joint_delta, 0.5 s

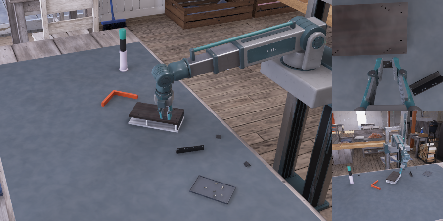R joints 7 81 87 83 -13 -90 -55, 627 -118 90, -17 -19 -97, -75 66 0, 20. Torso joints 680. Base. Camera 1319 1272 1097, -38 -76 -54, -90 44 2

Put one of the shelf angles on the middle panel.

R478484510510417447523491
